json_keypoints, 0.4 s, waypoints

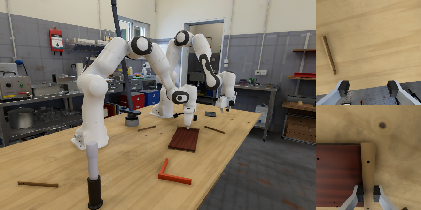R 380 155 34, 0 0 -100, -35 94 0, 16. L 540 416 120, 0 0 -100, 20 98 0, 68. Camera 904 -931 464, -57 79 -23, 81 59 2
{"right": {"points": [379.9, 155.2, 154.0, 386.6, 138.2, 34.0, 373.9, 172.2, 34.0]}, "left": {"points": [540.5, 415.8, 239.7, 549.3, 459.1, 119.7, 531.3, 372.7, 119.7]}}

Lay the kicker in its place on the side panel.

{"right": {"points": [380.9, 154.9, 148.9, 385.9, 142.5, 28.9, 376.7, 167.4, 28.9]}, "left": {"points": [540.4, 416.0, 239.7, 549.2, 459.2, 119.7, 531.3, 372.8, 119.7]}}
